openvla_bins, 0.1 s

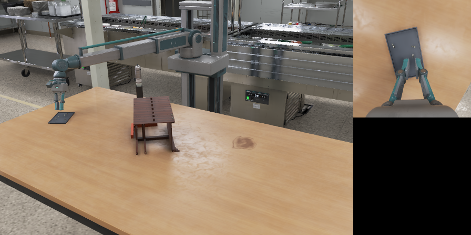R -641 -55 1932, -4 100 7, -97 -6 22, 13. Base. Camera 763, -3 -92 -40

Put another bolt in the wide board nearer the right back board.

128 128 128 128 128 128 36 128 128 128
